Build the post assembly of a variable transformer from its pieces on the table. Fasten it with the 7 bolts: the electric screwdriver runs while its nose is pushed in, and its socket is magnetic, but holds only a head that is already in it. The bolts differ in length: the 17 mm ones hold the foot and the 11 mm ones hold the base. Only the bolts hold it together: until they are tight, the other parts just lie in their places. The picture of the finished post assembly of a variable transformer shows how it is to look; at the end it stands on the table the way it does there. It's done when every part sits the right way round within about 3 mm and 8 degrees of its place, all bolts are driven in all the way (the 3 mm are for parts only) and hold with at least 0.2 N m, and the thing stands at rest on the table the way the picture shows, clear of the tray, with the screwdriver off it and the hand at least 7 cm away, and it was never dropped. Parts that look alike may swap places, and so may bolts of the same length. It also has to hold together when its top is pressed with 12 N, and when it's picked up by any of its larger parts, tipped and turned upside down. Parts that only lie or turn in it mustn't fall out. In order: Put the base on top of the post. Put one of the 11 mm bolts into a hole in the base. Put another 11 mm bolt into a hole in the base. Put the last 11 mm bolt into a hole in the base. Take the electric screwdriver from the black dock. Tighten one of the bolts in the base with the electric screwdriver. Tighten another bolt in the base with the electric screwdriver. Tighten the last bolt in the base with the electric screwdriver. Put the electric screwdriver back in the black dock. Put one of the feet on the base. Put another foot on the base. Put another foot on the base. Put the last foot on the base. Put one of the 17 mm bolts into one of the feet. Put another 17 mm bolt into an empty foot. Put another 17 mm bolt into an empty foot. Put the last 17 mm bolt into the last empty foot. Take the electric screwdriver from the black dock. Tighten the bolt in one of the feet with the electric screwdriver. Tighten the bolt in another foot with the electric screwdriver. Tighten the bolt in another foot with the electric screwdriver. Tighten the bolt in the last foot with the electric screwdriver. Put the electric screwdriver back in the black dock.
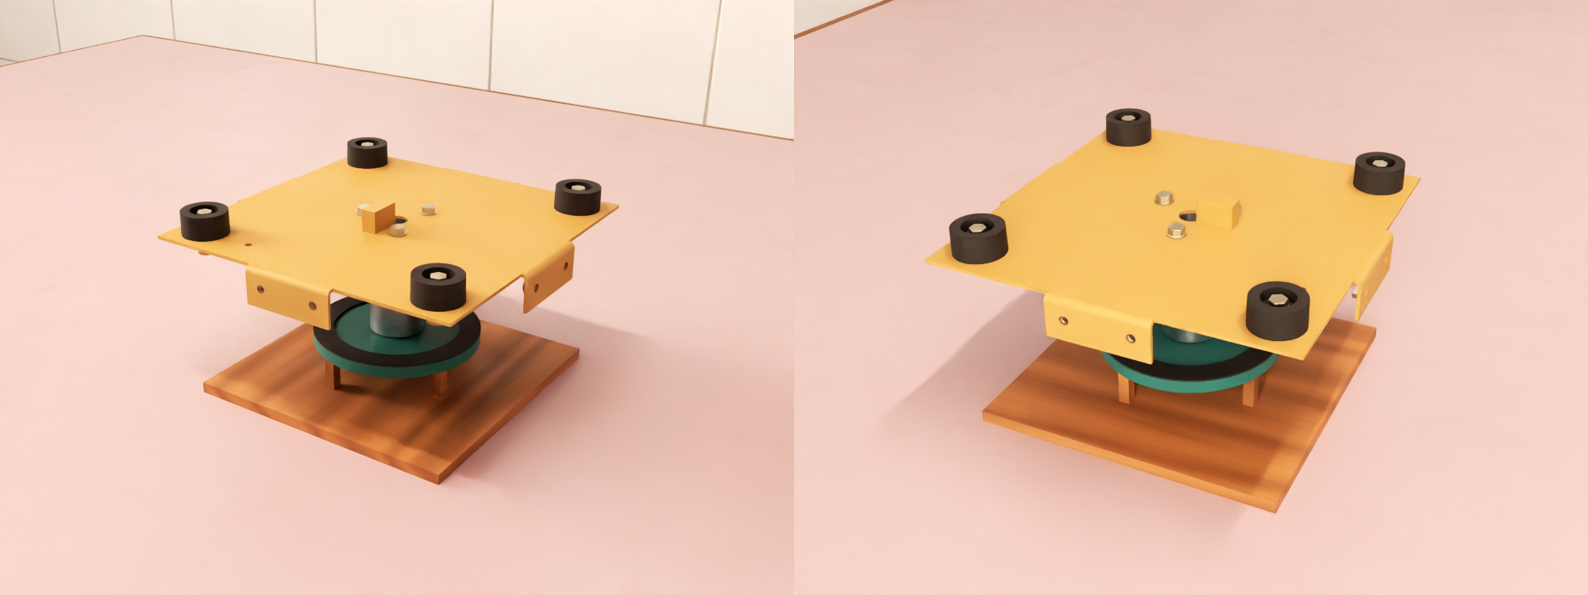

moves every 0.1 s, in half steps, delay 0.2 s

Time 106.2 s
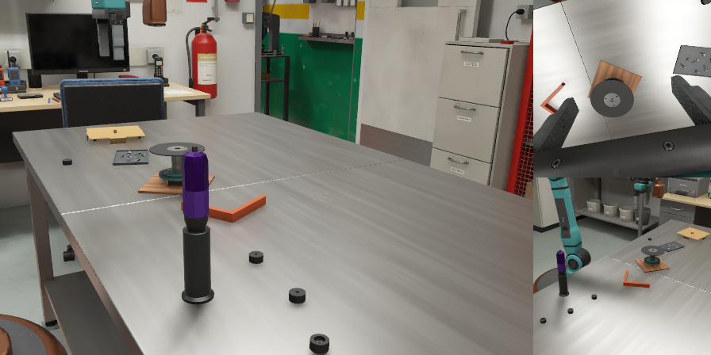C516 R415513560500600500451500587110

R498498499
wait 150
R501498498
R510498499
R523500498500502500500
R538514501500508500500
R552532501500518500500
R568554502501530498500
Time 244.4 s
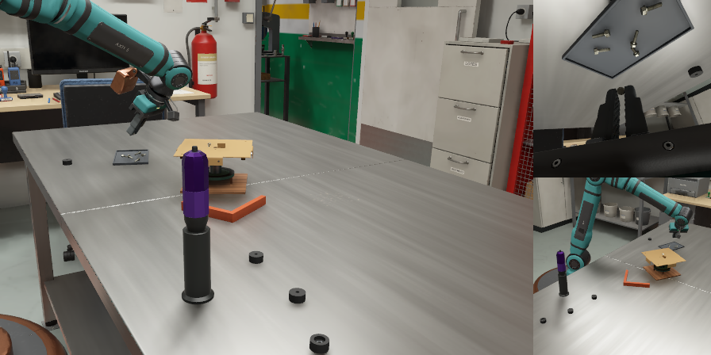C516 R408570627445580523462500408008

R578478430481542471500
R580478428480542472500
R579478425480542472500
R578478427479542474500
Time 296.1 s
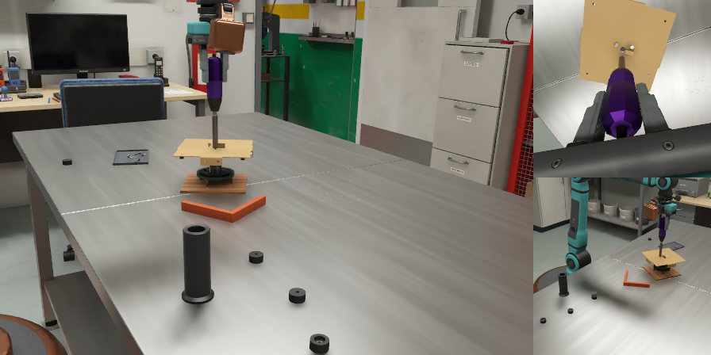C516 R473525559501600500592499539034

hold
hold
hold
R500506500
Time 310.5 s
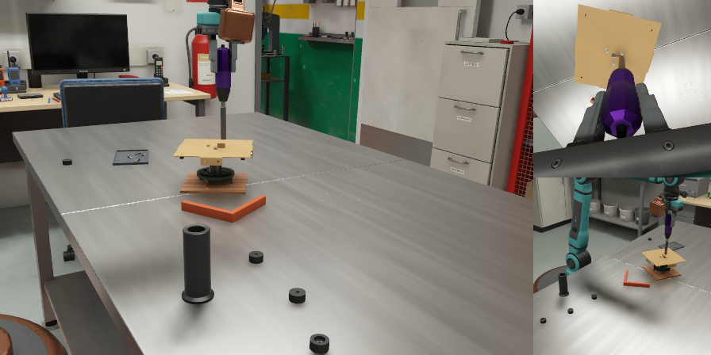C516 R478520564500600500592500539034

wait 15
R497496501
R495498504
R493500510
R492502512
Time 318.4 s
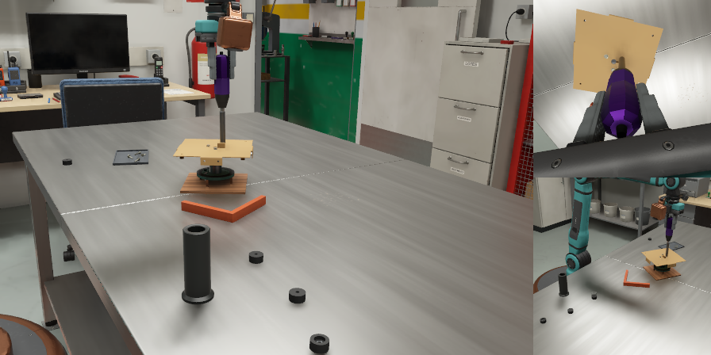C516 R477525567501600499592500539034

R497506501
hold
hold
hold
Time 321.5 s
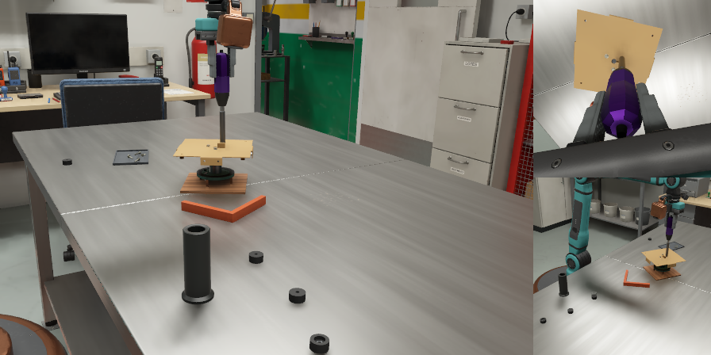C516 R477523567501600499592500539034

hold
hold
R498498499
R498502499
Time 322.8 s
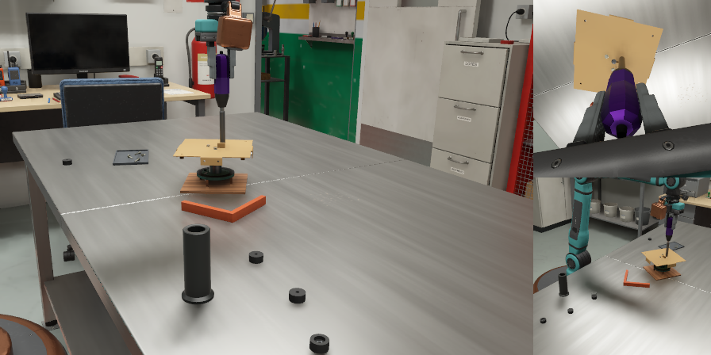C516 R477524567501600499592499539034

R497506501
R497506501
hold
R497506501
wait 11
R497504501
R497498501
R497490501
R497482501
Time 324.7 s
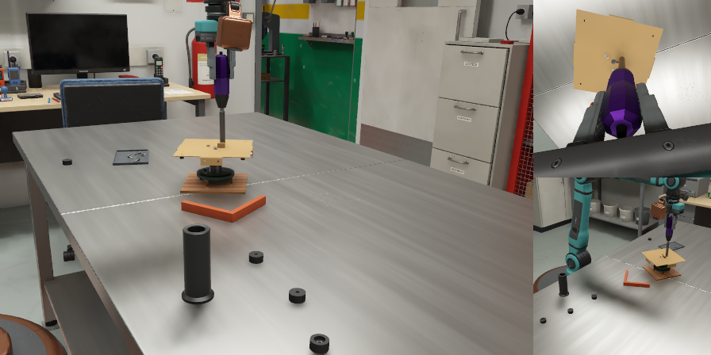C516 R477525567501600499592499539034

R497472501
R498458499
R500452493
R503462485
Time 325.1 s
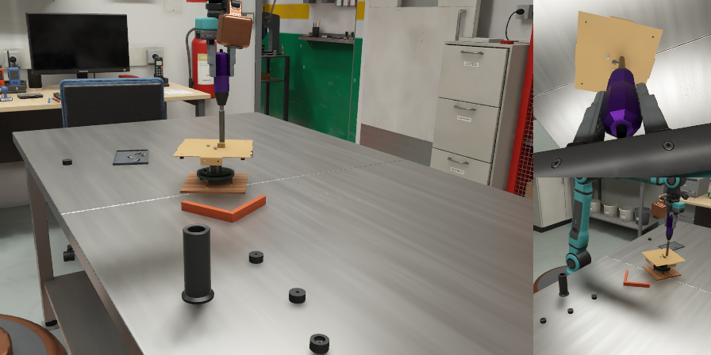C516 R477522568500600500592500539034

R505478482
hold
hold
hold
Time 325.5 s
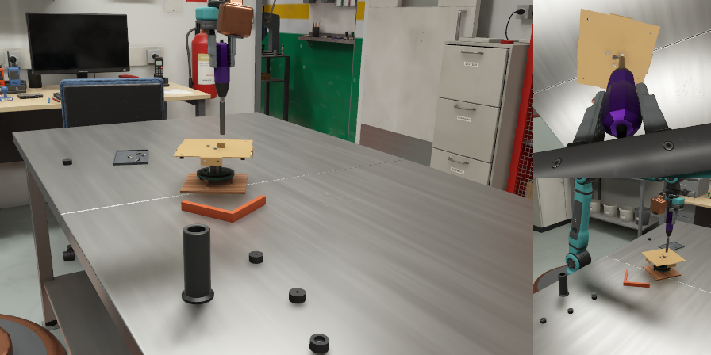C516 R477518566500600500592500539034

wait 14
R497500501
R498504503
R498508506
R498510506
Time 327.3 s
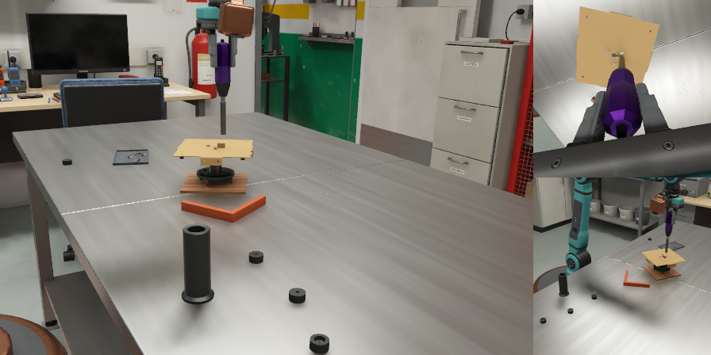C516 R477518565500600500592500539034

R498510506
R497510505
R497510505
R496512502
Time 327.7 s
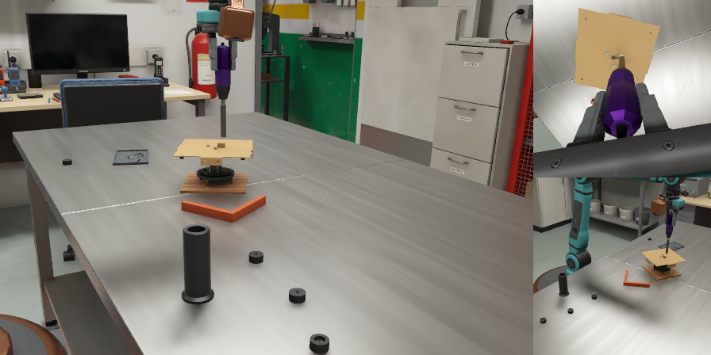C516 R477520566500600500592500539034

R497512501
hold
hold
R498498499
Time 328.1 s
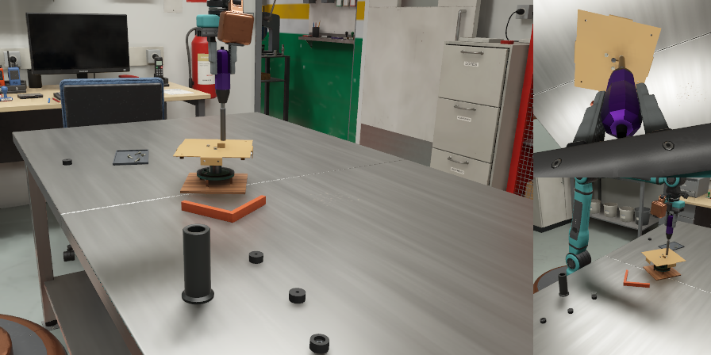C516 R477522567500600500592500539034

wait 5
R498498499
R498500499
R498502499
R498502499
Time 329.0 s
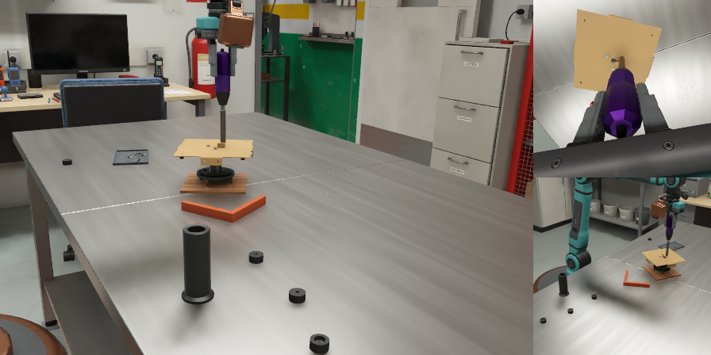C516 R477523567500600500592500539034

R498502499
R498500499
hold
R498498499
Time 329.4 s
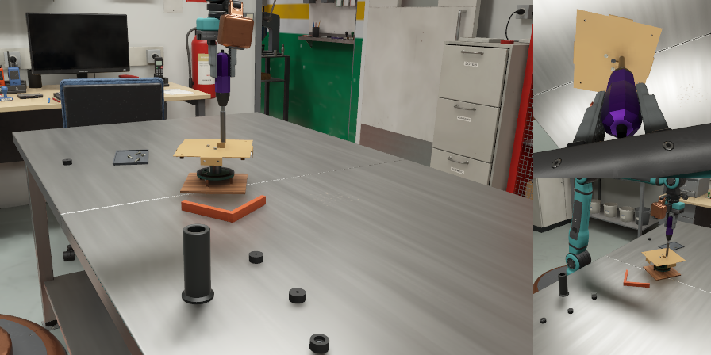C516 R477523567500600500592500539034

R497496501
hold
R496498499
R496498499
R496496499
hold
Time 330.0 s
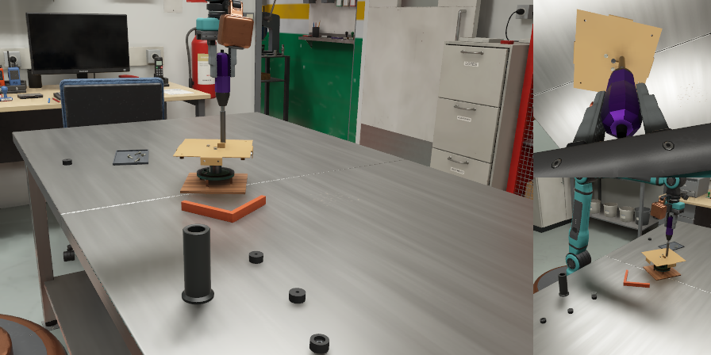C516 R477523567501600500592500539034

hold
hold
hold
hold
hold
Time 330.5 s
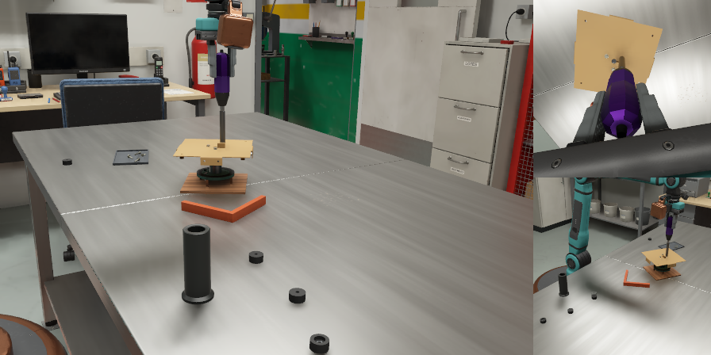C516 R477523567500600500592500539034

hold
hold
hold
R498498499
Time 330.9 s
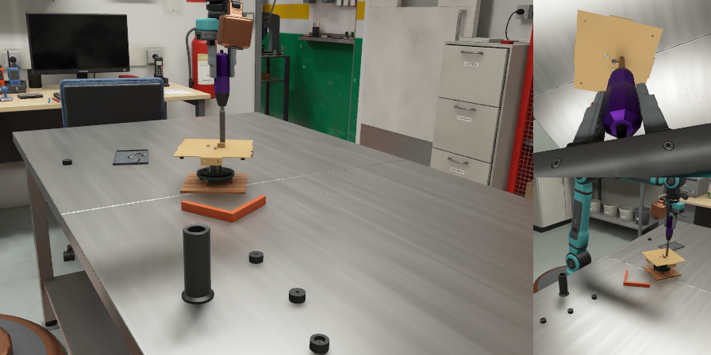C516 R477523567500600500592500539034

R498502499
R498506499
R498510499
hold
hold
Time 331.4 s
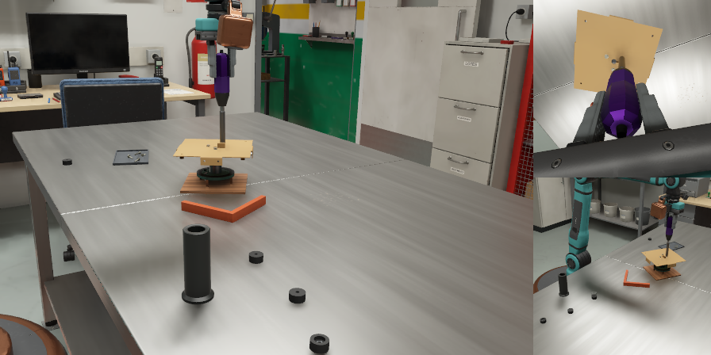C516 R477524567501600500592499539034

hold
R498506499
hold
R498506499
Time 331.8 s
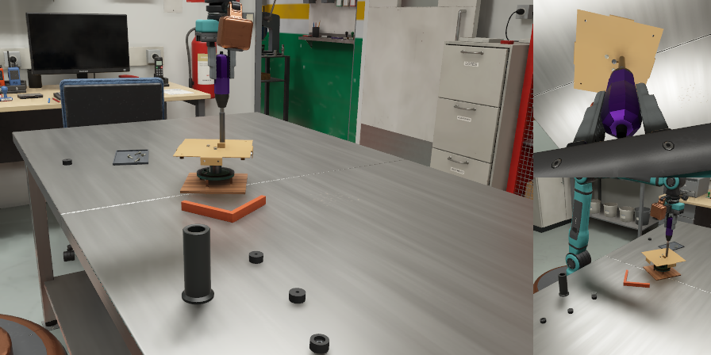C516 R477525567500600500592500539034

hold
hold
R497506501
R497506501
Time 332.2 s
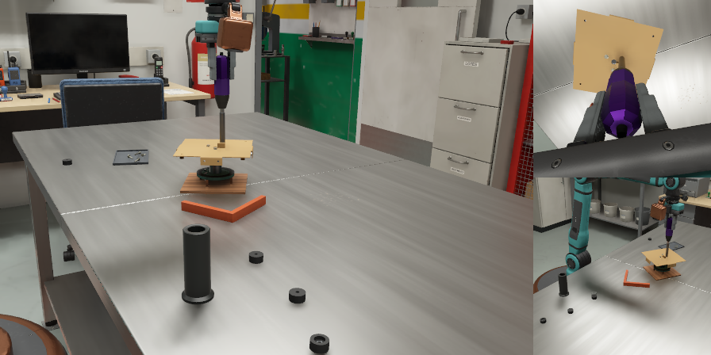C516 R477525567500600500592500540033

hold
R498506499
hold
R498506499
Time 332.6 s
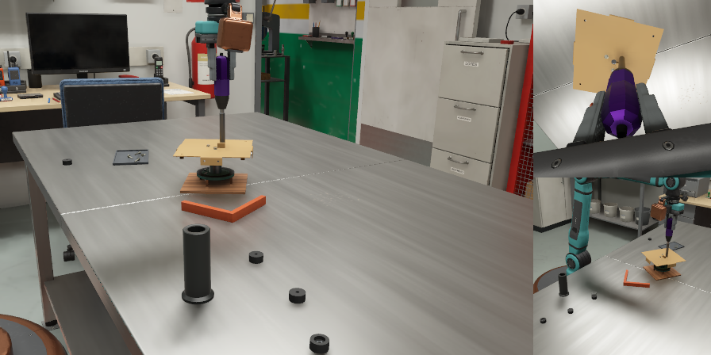C516 R477525567501600500592500540034

R498506499
hold
R498508499
hold
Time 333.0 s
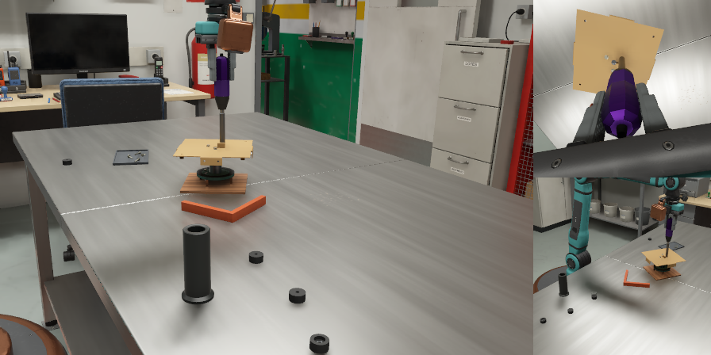C516 R477525567500600500592500540034

R498508499
hold
hold
hold
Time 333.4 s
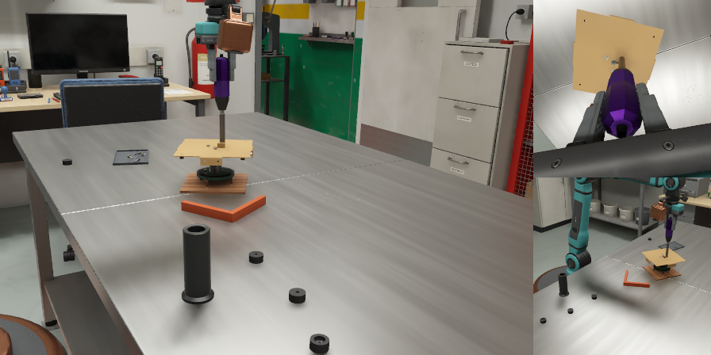C516 R477526567500600500592500540034

hold
hold
R498508499
hold
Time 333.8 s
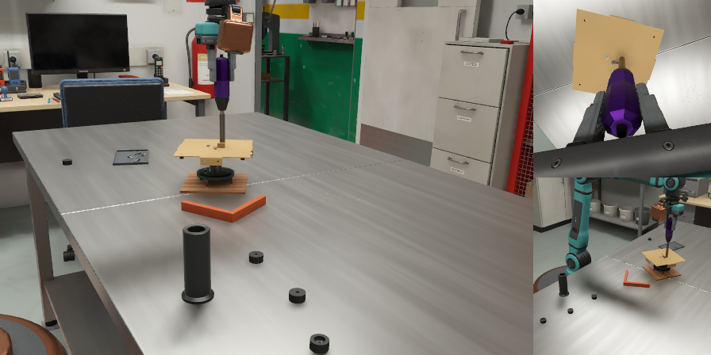C516 R477526567500600500592500540034

hold
hold
hold
hold
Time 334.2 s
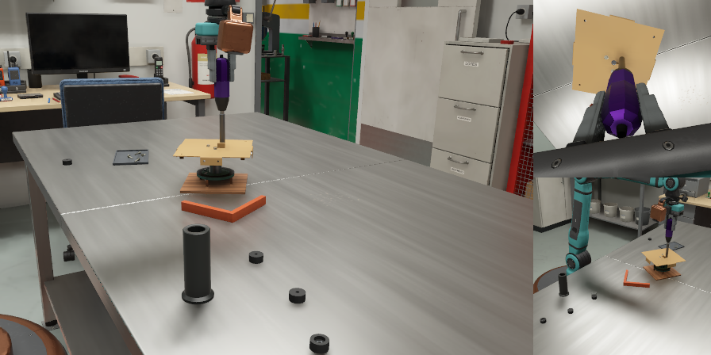C516 R477526567500600500592500540034

hold
hold
hold
hold
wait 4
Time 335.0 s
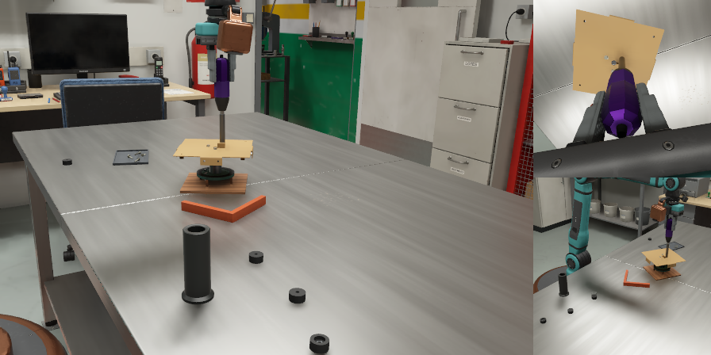C516 R477526567500600500592500539034

hold
hold
R498504499
R497498501
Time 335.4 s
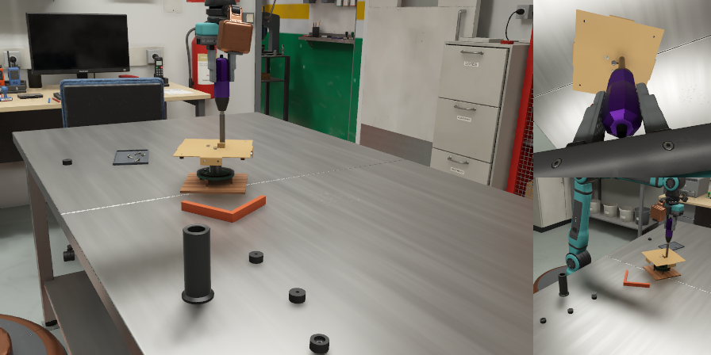C516 R477526567500600500592500539034

R497490501
R497484501
R498474499
R499458497
R499436487
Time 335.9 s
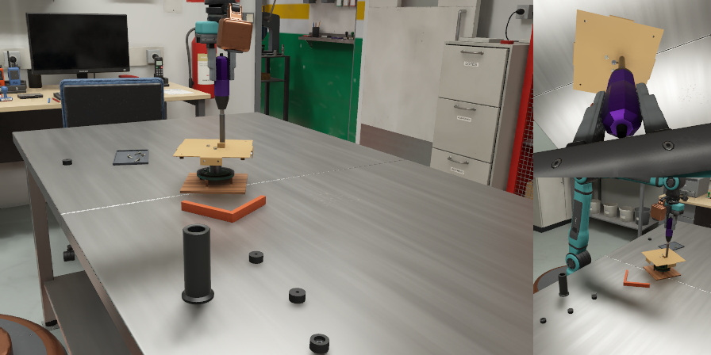C516 R477525567500600500592500539034

R498424470
R499432441
R497452404
R497474372
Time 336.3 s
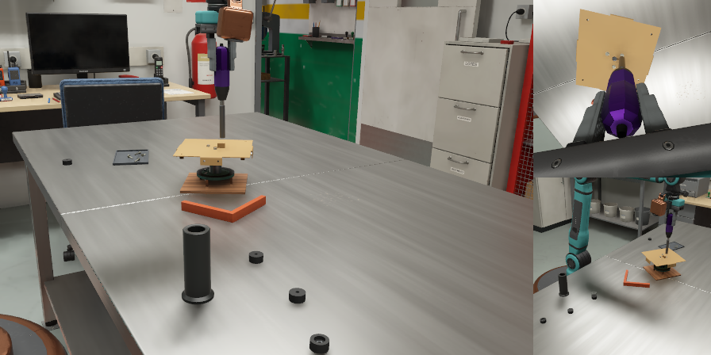C516 R477518566500600500592500539034

R498488356
R498494352
R498496352
R499498350
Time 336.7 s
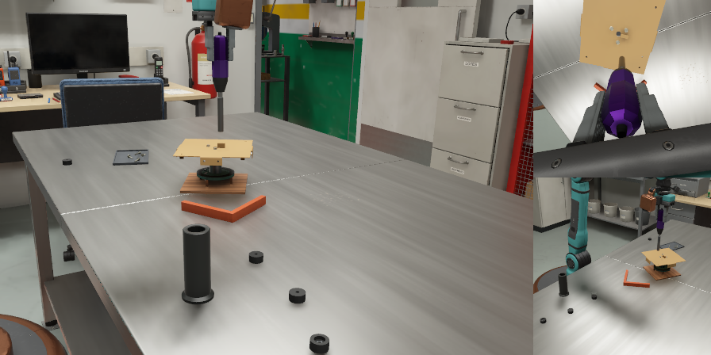C516 R477513550500600500592500539034

R499498347
R498498345
R497498344
R495498342
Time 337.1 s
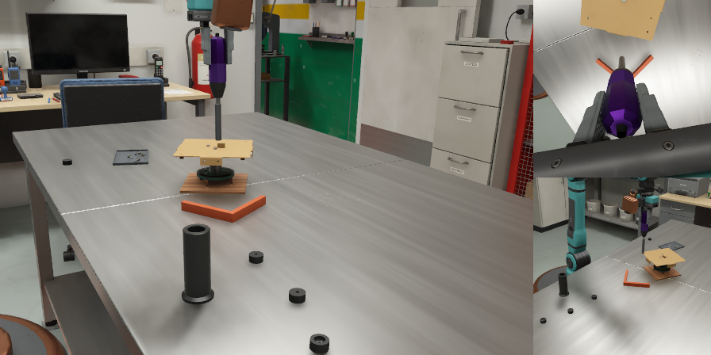C516 R477513528500600500592500539034

R497498344
R498498345
R498498345
R498498345
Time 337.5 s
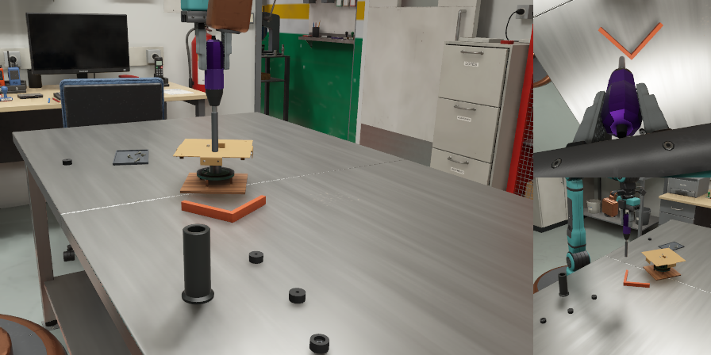C516 R477513504500600501592500539034

R498498345
R498498345
R496498348
R495498350
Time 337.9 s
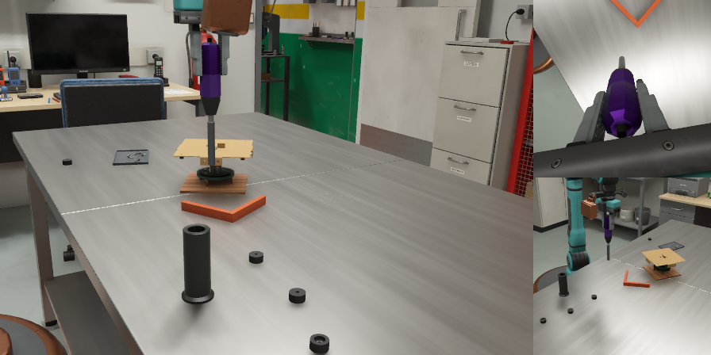C516 R477514481500600501592499539034

R494498351
R494498351
R496498352
R498500359
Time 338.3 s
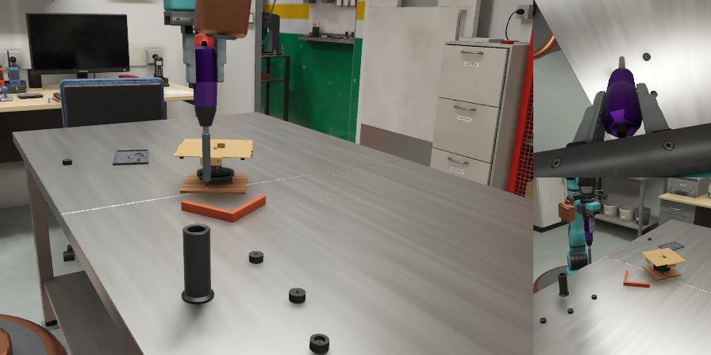C516 R477514458500600500592499539034

R498504374
R499514398
R495534432
R497554462
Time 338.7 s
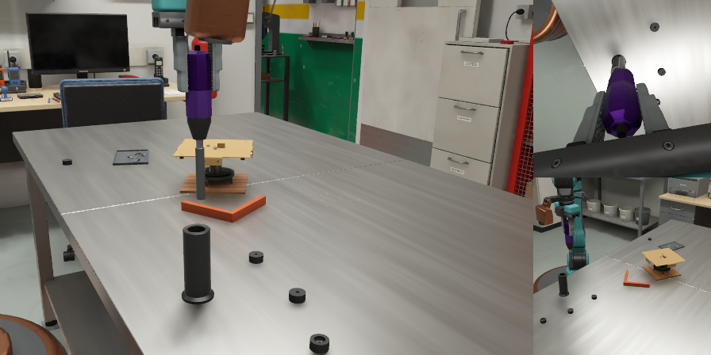C516 R477514436500600500592499539034

R496568485
R496578495
R497584501
R499588502
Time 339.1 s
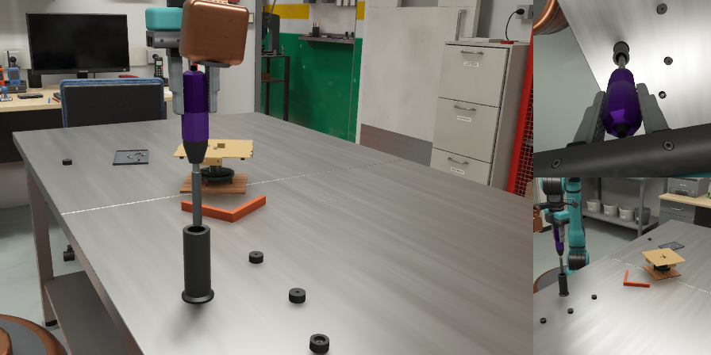C516 R477522428500600500592500539034

R499588502
R498578499
R497562498
R496542499
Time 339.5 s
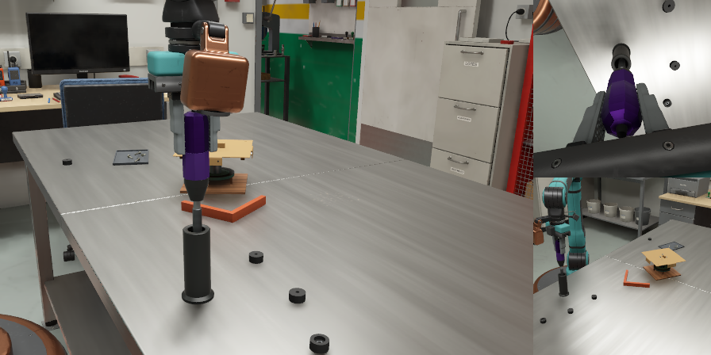C516 R477535428500600500592500539034

R494522501
hold
hold
hold
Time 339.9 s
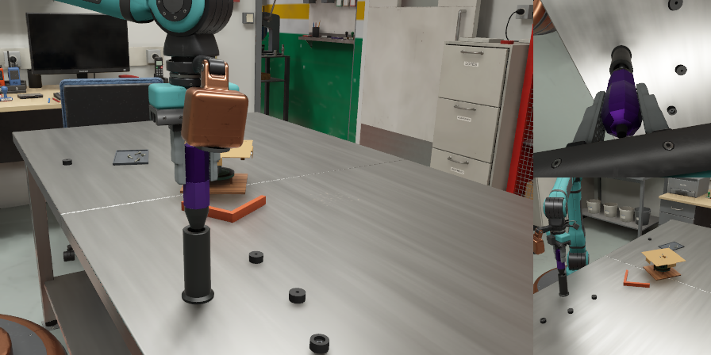C516 R477544427500600500592500539034

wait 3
R497498501
R497502501
R497508501
R497508501
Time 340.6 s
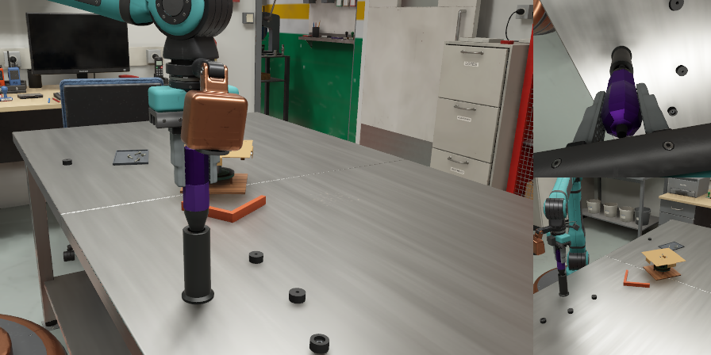C516 R477545427500600500592500539034

R497506501
R497504501
hold
hold
